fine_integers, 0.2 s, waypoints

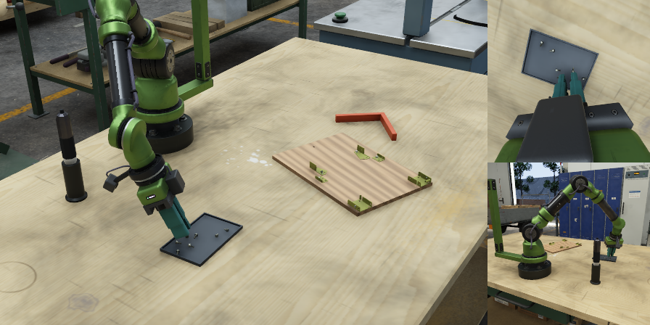R 349 -315 800, 31 21 -93, 55 -84 0, 11. Camera 1064 -1059 1503, -53 70 -48, 80 59 -2
34870,-31522,80024,-28542,-8556,-5567,1108

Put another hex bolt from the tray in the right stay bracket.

34388,-31877,79024,-26500,-7920,-9893,1108
